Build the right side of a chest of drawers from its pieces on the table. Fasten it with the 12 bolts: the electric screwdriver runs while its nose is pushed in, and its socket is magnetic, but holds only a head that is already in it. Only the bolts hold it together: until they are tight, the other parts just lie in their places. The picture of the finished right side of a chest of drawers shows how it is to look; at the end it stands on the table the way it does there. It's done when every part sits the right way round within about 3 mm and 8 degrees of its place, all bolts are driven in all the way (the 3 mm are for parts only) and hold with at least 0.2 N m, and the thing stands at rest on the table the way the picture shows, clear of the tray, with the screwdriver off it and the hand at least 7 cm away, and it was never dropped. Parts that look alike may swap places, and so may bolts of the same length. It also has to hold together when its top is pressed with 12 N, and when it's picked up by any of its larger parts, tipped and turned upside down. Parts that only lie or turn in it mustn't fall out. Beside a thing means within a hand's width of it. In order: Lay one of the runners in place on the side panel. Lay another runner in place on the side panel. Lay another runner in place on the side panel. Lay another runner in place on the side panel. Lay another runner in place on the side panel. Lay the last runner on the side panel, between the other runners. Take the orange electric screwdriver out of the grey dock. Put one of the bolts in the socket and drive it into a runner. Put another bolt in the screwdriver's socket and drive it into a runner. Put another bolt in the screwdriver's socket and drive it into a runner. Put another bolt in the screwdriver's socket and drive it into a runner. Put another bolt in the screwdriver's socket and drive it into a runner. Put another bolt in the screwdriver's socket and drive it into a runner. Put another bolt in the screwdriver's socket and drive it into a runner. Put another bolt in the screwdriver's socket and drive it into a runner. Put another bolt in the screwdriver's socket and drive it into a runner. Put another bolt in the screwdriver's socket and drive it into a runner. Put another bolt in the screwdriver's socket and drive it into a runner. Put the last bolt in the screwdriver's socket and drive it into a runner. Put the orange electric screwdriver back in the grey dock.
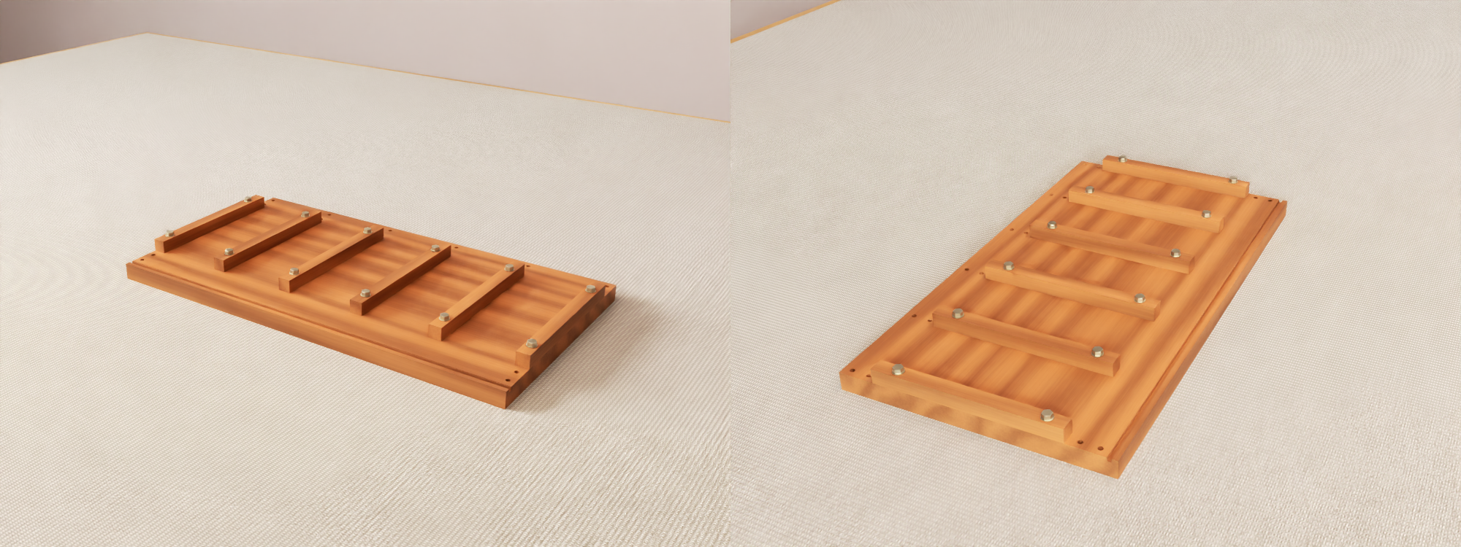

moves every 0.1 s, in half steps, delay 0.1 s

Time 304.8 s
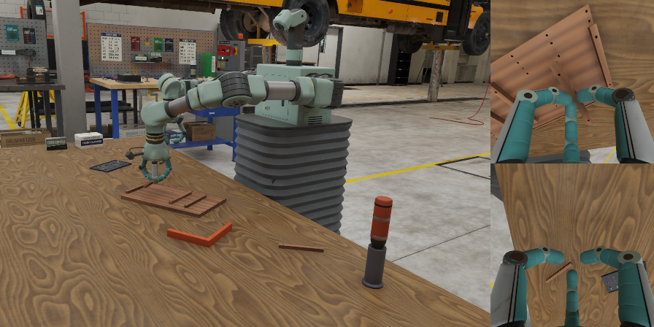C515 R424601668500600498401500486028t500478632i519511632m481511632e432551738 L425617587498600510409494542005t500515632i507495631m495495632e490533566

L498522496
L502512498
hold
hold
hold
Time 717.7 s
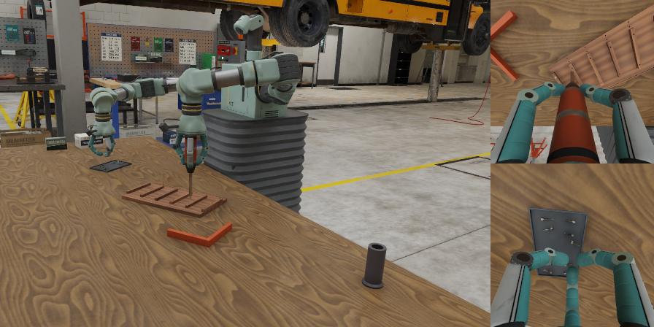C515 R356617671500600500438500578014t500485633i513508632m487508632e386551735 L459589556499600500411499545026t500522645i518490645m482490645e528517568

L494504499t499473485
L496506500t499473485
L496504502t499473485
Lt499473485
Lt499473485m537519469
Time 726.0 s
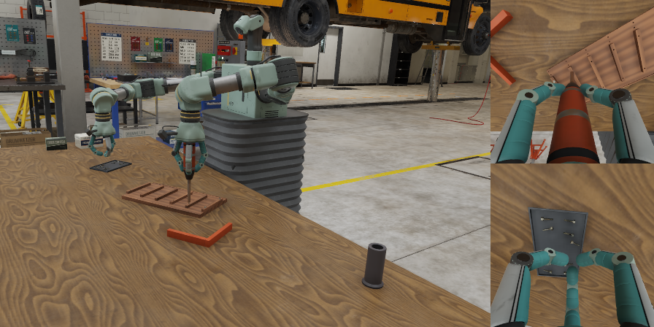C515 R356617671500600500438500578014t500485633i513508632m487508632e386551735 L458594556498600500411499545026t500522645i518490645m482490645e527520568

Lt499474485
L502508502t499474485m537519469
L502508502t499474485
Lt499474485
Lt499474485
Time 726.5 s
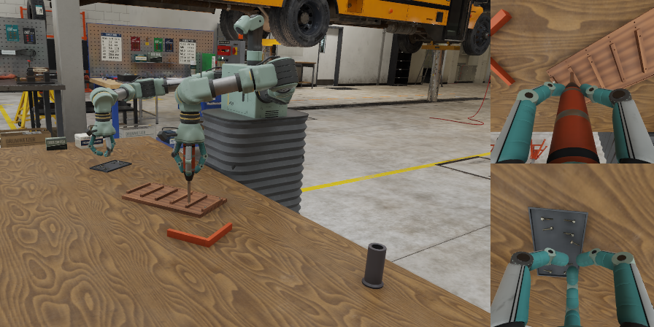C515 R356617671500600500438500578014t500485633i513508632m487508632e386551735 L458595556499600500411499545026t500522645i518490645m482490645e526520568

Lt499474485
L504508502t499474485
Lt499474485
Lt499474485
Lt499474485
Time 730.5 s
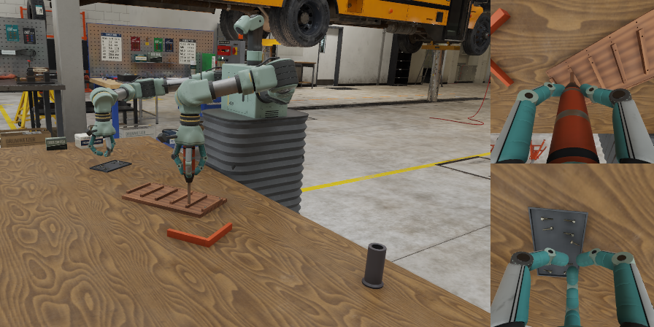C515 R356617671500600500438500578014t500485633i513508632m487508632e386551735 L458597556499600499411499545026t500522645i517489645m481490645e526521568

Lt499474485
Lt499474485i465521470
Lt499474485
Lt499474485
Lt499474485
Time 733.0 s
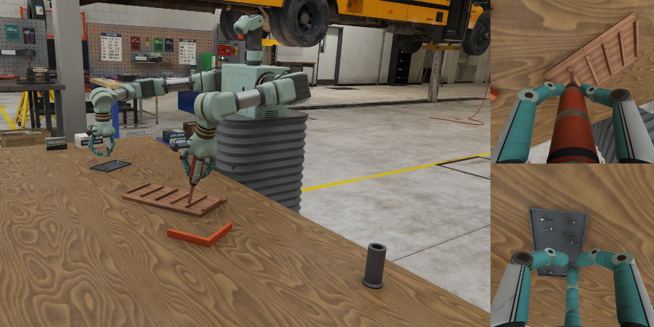C515 R356617671500600500438500578014t500485633i513508632m487508632e386551735 L463597547478593531414467539026t500522645i518490645m482490645e536530566

L502466502t499474485
L502464504t499473485
L502462504t499473485
L502466502t499473485
L502470502t499473485
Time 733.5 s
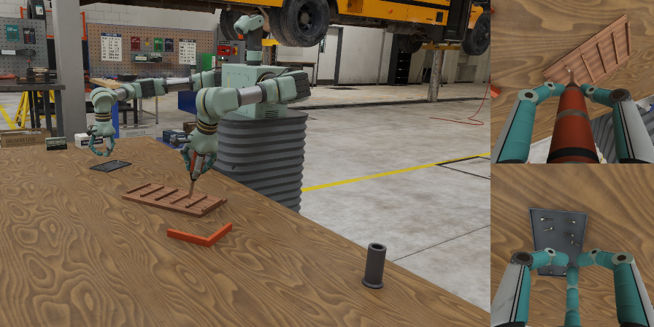C515 R356617671500600500438500578014t500485633i513508632m487508632e386551735 L464593547477592533415465539026t500522645i518490645m482490645e536528566

Lt499473485
Lt499473485
Lt499473485
Lt499473485
Lt499473485
Lt499473485
Lt499473485
Lt499473485
Lt499473485
Lt499473485
Lt499473485
Lt499473485
Lt499473485
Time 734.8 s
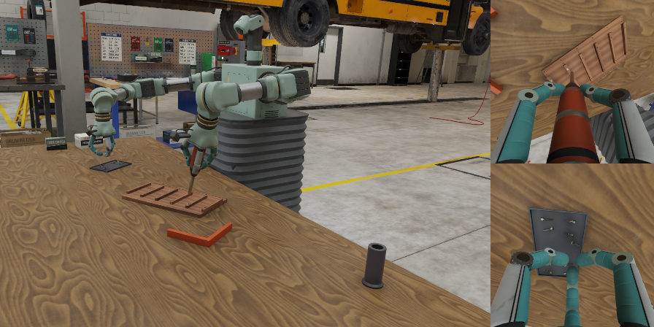C515 R356617671500600500438500578014t500485633i513508632m487508632e386551735 L464589547478592533415465539026t500522645i518490645m482490645e536527566

Lt499473485
Lt499473485
Lt499473485
Lt499473485
Lt499473485
Lt499473485
Lt499473485
Lt499473485
Lt499473485
Lt499473485
Lt499473485
Lt499473485
Lt499473485
Lt499473485
Lt499473485
Lt499473485
Lt499473485
Lt499473485
Lt499473485
Lt499473485
Lt499473485
Lt499473485
Lt499473485
Lt499473485
Lt499473485
Lt499473485
Lt499473485
Lt499473485
Lt499473485
Lt499473485
Lt499473485
Lt499473485
Lt499473485
Lt499473485
Lt499473485
Lt499473485
Lt499473485
Lt499473485
Lt499473485
Lt499473485
Lt499473485
Lt499473485
Lt499473485
Lt499473485
Lt499473485
Lt499473485
Lt499473485
Lt499473485
Lt499473485
Lt499473485
Lt499473485
Lt499473485
Lt499473485
Lt499473485
Lt499473485
Lt499473485
Lt499473485
Lt499473485
Lt499473485
Lt499473485
Lt499473485
Lt499473485
Lt499473485
Lt499473485
Lt499473485
Lt499473485
Lt499473485
Lt499473485
Lt499473485
Lt499473485
Lt499473485
Lt499473485
Lt499473485
Lt499473485
Lt499473485
Lt499473485
Lt499473485
Lt499473485
Lt499473485
Lt499473485
Lt499473485
Lt499473485
Lt499473485
Lt499473485
Lt499473485
Lt499473485
Lt499473485
Lt499473485
Lt499473485
Lt499473485
Lt499473485
Lt499473485m538517469
Lt499473485
Lt499473485
Lt499473485
Lt499473485
Lt499473485
Lt499473485
Lt499473485
Lt499473485
Lt499473485
Lt499473485
Lt499473485
Lt499473485
Lt499473485
Lt499473485
Lt499473485
Lt499473485
Lt499473485
Lt499473485
Lt499473485
Lt499473485
Lt499473485
Lt499473485
Lt499473485
Lt499473485
Lt499473485
Lt499473485
Lt499473485
Lt499473485
Lt499473485
Lt499473485
Lt499473485
Lt499473485
Lt499473485
Lt499473485
Lt499473485
Lt499473485
Lt499473485
Lt499473485
Lt499473485
Lt499473485
Lt499473485
Lt499473485
Lt499473485
Lt499473485
Lt499473485
Lt499473485
Lt499473485
Lt499473485
Lt499473485
Lt499473485
Lt499473485
Lt499473485
Lt499473485
Lt499473485
Lt499473485
Lt499473485
Lt499473485
Lt499473485
Lt499473485
Lt499473485
Lt499473485
Lt499473485
Lt499473485
Lt499473485
Lt499473485
Lt499473485
Lt499473485
Lt499473485
Lt499473485
R500500502 Lt499473485
R500504500 Lt499473485
R499520494 Lt499473485
R497534488 Lt499473485
R497544486 Lt499473485
R495544488 Lt499473485
R497536492 Lt499473485
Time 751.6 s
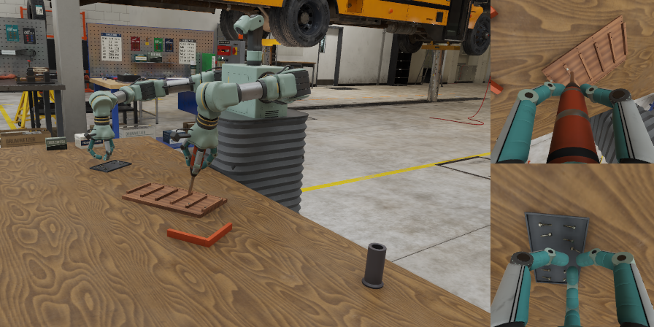C515 R355621669500600500438500578014t500485633i513508632m487508632e387554732 L464589547478592533415465539026t500522645i518490645m482490645e536527566

R500526496 Lt499473485
R502516500 Lt499473485
Rt500503500i498498501m502498501 Lt499473485
Rt500502499i498498499m502499499 Lt499473485i465520471
Rt500504497i495497497m505497497 Lt499473485
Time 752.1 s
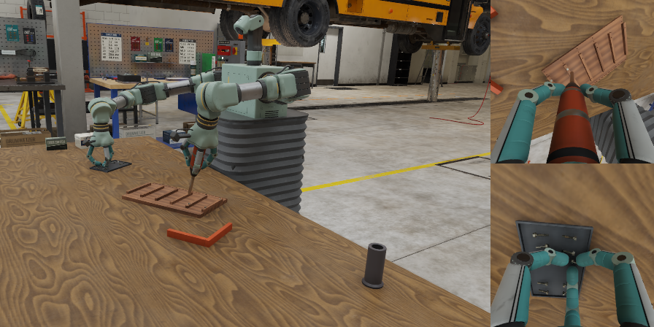C515 R355627668500600500438500578013t500486633i512508632m488507632e388557730 L464589547478592533415465539026t500522645i518490645m482490645e536527566

Rt500506496i493496495m507496495 Lt499473485
R500498502t500504498i496497497m505497497 Lt499473485
Rt500503499i497498498m503498498 Lt499473485
Rt500502499i497498498m504498498 Lt499473485
Lt499473485
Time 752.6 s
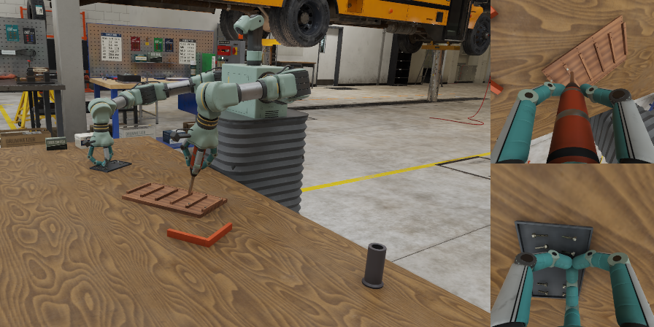C515 R355627668500600500438500578001t500491630i508504629m493504630e388557730 L464589547478592533415465539026t500522645i518490645m482490645e536527566

Rt500503499i496498498 Lt499473485
R508498505 Lt499473485
R514498505 Lt499473485
R520500506t500503498i495498498m504498498 Lt499473485
R522500506i496498499 Lt499473485
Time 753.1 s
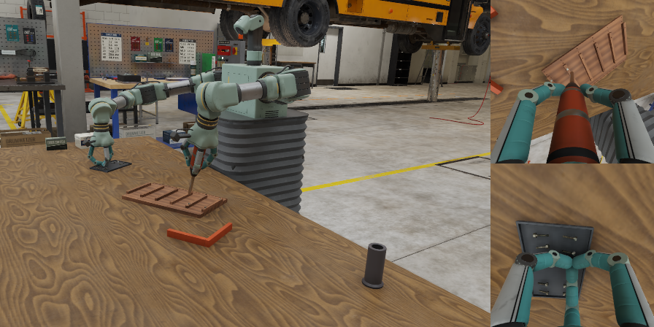C515 R355627668500600500438500578001t500492631i507504630m493504630e388557730 L464589547478592533415465539026t500522645i518490645m482490645e536527566

R522500504t500501500i498499500m502500500 Lt499473485
R524500504 Lt499473485
R524502504 Lt499473485
R524502504t500502499m502499499 Lt499473485
R522502504 Lt499473485
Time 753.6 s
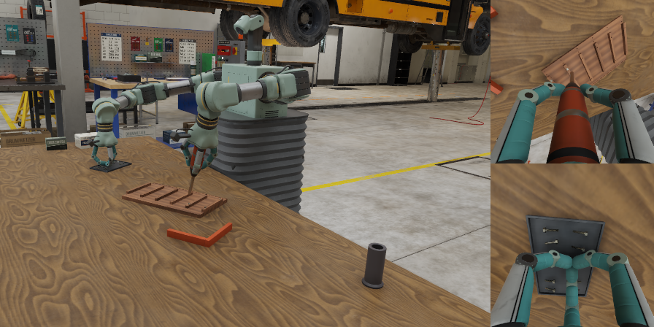C515 R359627668500600500438500578001t500491631i507504630m493504630e387557733 L464589547478592533415465539026t500522645i518490645m482490645e536527566

R522502504 Lt499473485
R518502506500500500500 Lt499473485
Lt499473485
Rt500501500i499500500m501500500 Lt499473485
Rt500499500i501500500m499500500 Lt499473485
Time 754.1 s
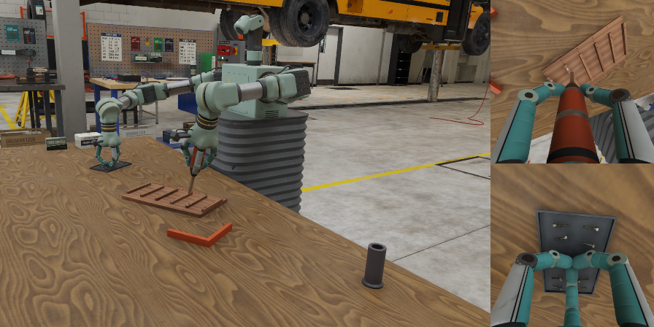C515 R362627668500600500438500578001t500492631i507504630m493504630e387557734 L464589547478592533415465539026t500522645i518490645m482490645e536527566

Rt500498500i502501500m498501500 Lt499473485
R502500502t500496500i503502500m497502500 Lt499473485
Ri503502500m497502500 Lt499473485
Rt500497500 Lt499473485
Ri502501501m498501501 Lt499473485
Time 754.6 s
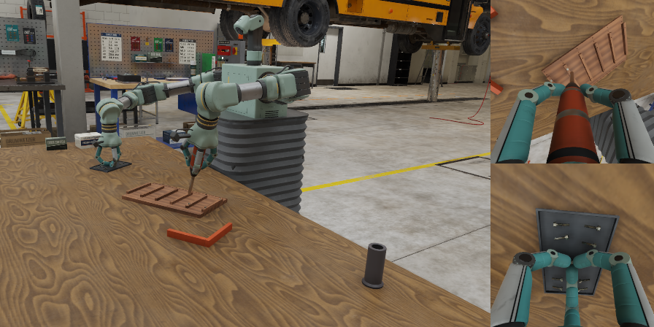C515 R363628669500600500438500578007t500488631i510506630m490505630e387558734 L464589547478592533415465539026t500522645i518490645m482490645e536527566

Rt500498501i502501502m498501502 Lt499473485
R502494502m498501502 Lt499473485
R500492502 Lt499473485
R500484504500494500500m499501501 Lt499473485
R500478504500484500500 Lt499473485
R495476508500458500500 Lt499473485
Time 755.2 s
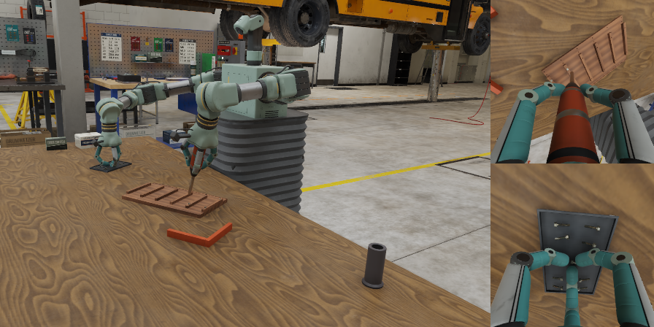C515 R363627668500600500438500578012t500486632i512507632m488507632e387557734 L464589547478592533415465539026t500522645i518490645m482490645e536527566

R493478509500430500500 Lt499473485
R489482511500402500500e498482498 Lt499473485i465521471
R489486513500388500500 Lt499473485
R489490513500384500500 Lt499473485
R491490513500388500500 Lt499473485
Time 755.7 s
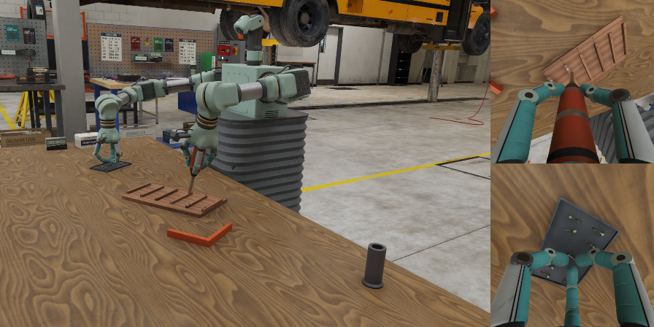C515 R361623670500600500409500542013t500486632i512507632m487507633e386553735 L464589547478592533415465539026t500522645i518490645m482490645e536527566

R493492511500412500500 Lt499473485
R497492508500440500500 Lt499473485
R497494506500468500500 Lt499473485
Lt499473485
Lt499473485
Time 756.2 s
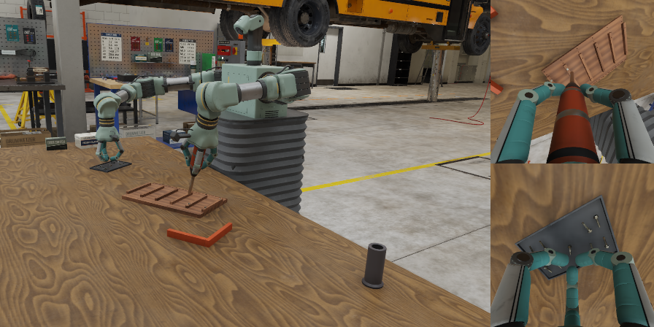C515 R359622671500600501401500488013t500486632i512507632m487507633e386550736 L464589547478592533415465539026t500522645i518490645m482490645e536527566

R502498502 Lt499473485m539517468
Lt499473485
Lt499473485
Lt499473485
Lt499473485
Lt499473485
Lt499473485
Lt499473485
Lt499473485
Lt499473485
Lt499473485
Lt499473485
Lt499473485
Lt499473485
Lt499473485
Lt499473485
Lt499473485
Lt499473485
Lt499473485
Lt499473485
Lt499473485
Lt499473485
Lt499473485
Lt499473485
Lt499473485
Lt499473485
Lt499473485
Lt499473485
Lt499473485
Lt499473485i465520471
Lt499473485
Lt499473485
Lt499473485
Lt499473485
Lt499473485
Lt499473485
Lt499473485
Lt499473485
Lt499473485
Lt499473485
Lt499473485
Lt499473485
Lt499473485
Lt499473485
Lt499473485
Lt499473485
Lt499473485
Lt499473485
Lt499473485
Lt499473485
Lt499473485
Lt499473485
Lt499473485
Lt499473485
Lt499473485
Lt499473485
Lt499473485
Lt499473485
Lt499473485
Lt499473485
Lt499473485
Lt499473485
Lt499473485
Lt499473485
Lt499473485
Lt499473485
Lt499473485
Lt499473485
Lt499473485
Lt499473485
Lt499473485
Lt499473485
Lt499473485
Lt499473485
Lt499473485
Lt499473485
Lt499473485
Lt499473485
Lt499473485
Lt499473485
Lt499473485
Lt499473485
Lt499473485
Lt499473485
Lt499473485
Lt499473485
Lt499473485
Lt499473485
Lt499473485
Lt499473485
Lt499473485
Lt499473485
Lt499473485
R502500504498498500500 Lt499473485
R502502504 Lt499473484
R504510504500496500500 Lt499473484
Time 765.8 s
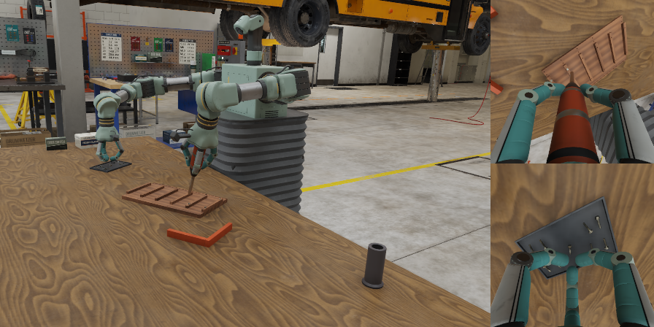C515 R359622671500600500401500486013t500486632i512507632m487507633e386550736 L464589547478592533415465539026t500522645i518490645m482490645e536527566

R504518504500496500500 Lt499473485
R504526502500496500500 Lt499473485
R502526504 Lt499473485
R502522502500498500500 Lt499473485
R502516504 Lt499473485
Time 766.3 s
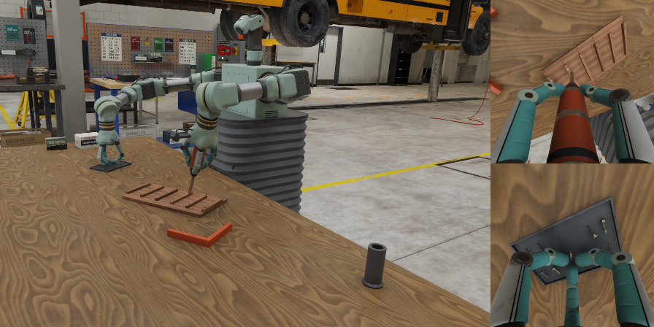C515 R360626671500600500401500483013t500486632i512507632m487507633e386552735 L464589547478592533415465539026t500522645i518490645m482490645e536527566

R502512502 Lt499473484
R502506504 Lt499473484
Lt499473485
Rt500499501i501501501 Lt499473485
Rt500500501i499500500m501500500 Lt499473485
Rt500502499i497498498m503498498 Lt499473485
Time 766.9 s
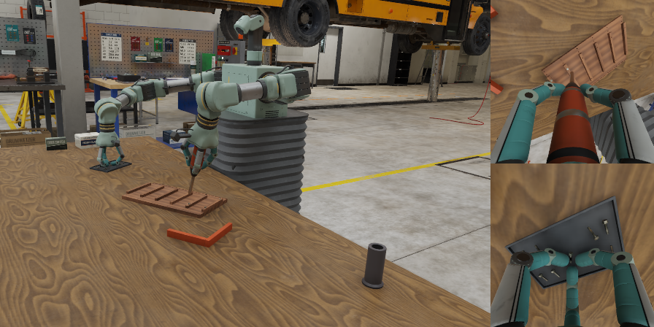C515 R359628671500600500401500483013t500486632i512507632m487507632e386553735 L464589547478592533415465539026t500522645i518490645m482490645e536527566

Rt500504498i494497497m506497497 Lt499473484
Rt500505497i494496496m506496496 Lt499473484
Rm505497497 Lt499473485
Rt500503500i497498499 Lt499473485
Rt500501501i498500500m501500500 Lt499473485
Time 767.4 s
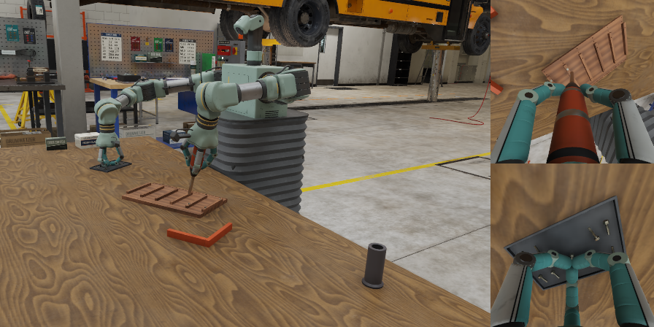C515 R360628671500600501401500483001t500491629i508504629m493504629e386553735 L464589547478592533415465539026t500522645i518490645m482490645e536527566

Rt500500501i499500500m500500501 Lt499473485
Rt500500501m501500501 Lt499473484
Lt499473484
Ri498499500 Lt499473485
Lt499473485
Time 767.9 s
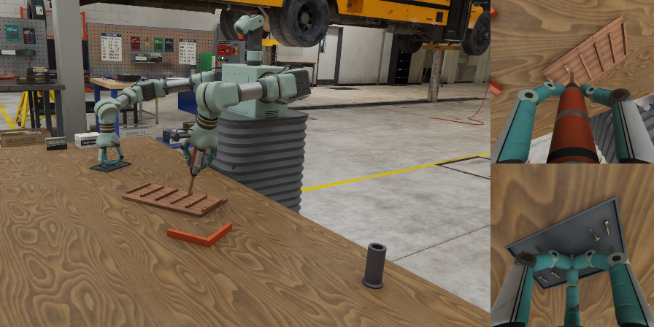C515 R360628671500600500401500483001t500491630i507504630m493504630e386553735 L464589547478592533415465539026t500522645i518490645m482490645e536527566

Lt499473485
Rt500501500m501499500 Lt499473484
Lt499473484
Ri498499499 Lt499473485
Lt499473485
Lt499473485
Lt499473484
Lt499473484
Lt499473485
Lt499473485
Lt499473485
Lt499473484
Ri498498499 Lt499473484
Lt499473485
Lt499473485
Lt499473485
Lt499473484
Lt499473484
Lt499473485
Lt499473485
Lt499473485
L499494506t499473484
R502500502 L499494508t499473484
